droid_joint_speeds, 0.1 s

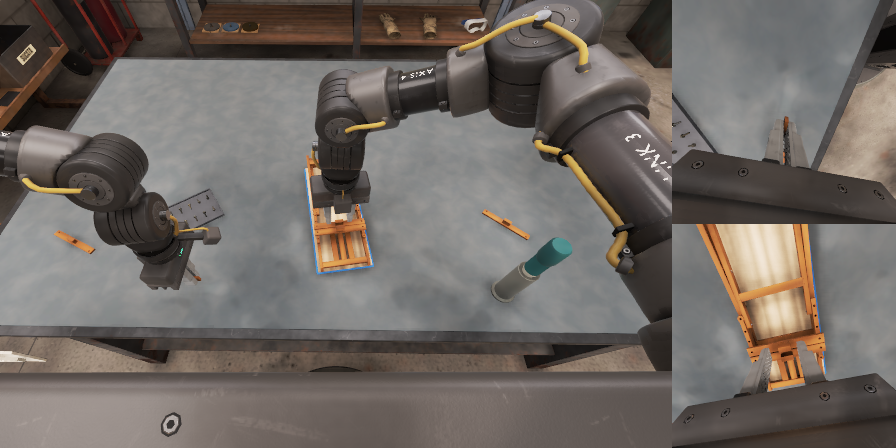R joints 91 -2 -114 85 -65 3 -11, 500 -7 67, 1 1 -100, 14 -99 -1, 36. L joints 92 44 -122 130 -65 -17 -99, 361 289 57, -2 -1 -100, -100 2 2, 4. Torso joints 724. Base. Head 0 58. Camera 119 1 645, 53 0 -85, 0 -100 0

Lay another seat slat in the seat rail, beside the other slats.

[0.09, 0.56, 0.21, 0.86, 0.42, -0.55, -0.09, 0.66, 0.23, -0.41, 0.13, -0.48, 0.04, 0.92, 0.62, 1.00, 0.054, 0.000, 0.000, 0.00, 0.00, 0.00]
